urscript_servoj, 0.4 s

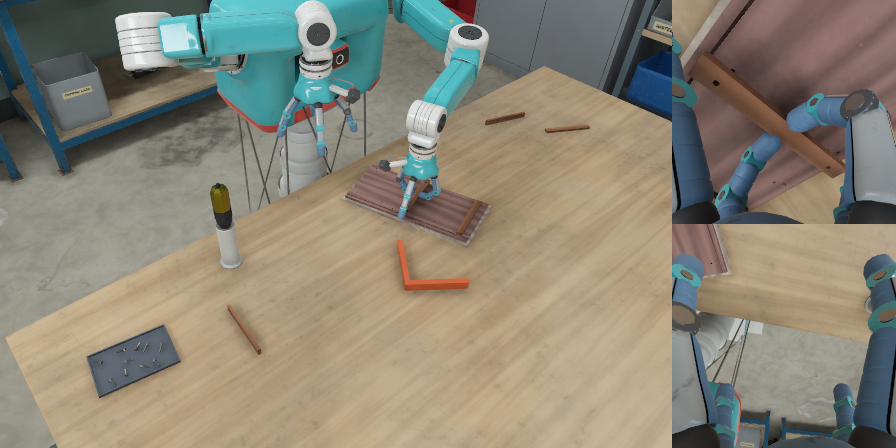R joints 116 77 -86 115 -61 90 5, 393 -253 266, 0 0 -100, -55 -83 0, 126, tips 0 -73 123, 72 0 123, 0 72 123, -72 0 123. L joints 87 14 -77 68 -96 84 -89, 483 -29 27, 0 -1 -100, -94 -33 0, 11, tips 0 12 111, 88 0 116, 0 -12 111, -87 0 116. Torso joints 342. Base. Camera 1155 -854 903, -56 48 -68, 65 76 0
servoj([2.0172, 1.3369, -1.5092, 2.0083, -1.0730, 1.5746, 0.0788]) # right
rq_move(0) # right
set_thumb([0.000, -0.073, 0.123]) # right
set_index([0.072, 0.000, 0.123]) # right
set_middle([0.000, 0.072, 0.123]) # right
set_ring([-0.072, 0.000, 0.123]) # right
servoj([1.5250, 0.2432, -1.3355, 1.1950, -1.6677, 1.4627, -1.5538]) # left
rq_move(233) # left
set_thumb([0.000, 0.012, 0.111]) # left
set_index([0.088, 0.000, 0.116]) # left
set_middle([0.000, -0.012, 0.111]) # left
set_ring([-0.087, 0.000, 0.116]) # left
set_torso([0.342])
set_base([0.000, 0.000, 0.0000])

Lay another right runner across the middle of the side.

servoj([1.5076, 0.2509, -1.3471, 1.2147, -1.6785, 1.4486, -1.5524]) # left
rq_move(255) # left
set_thumb([0.000, 0.009, 0.109]) # left
set_middle([0.000, -0.007, 0.108]) # left
set_ring([-0.088, 0.000, 0.115]) # left
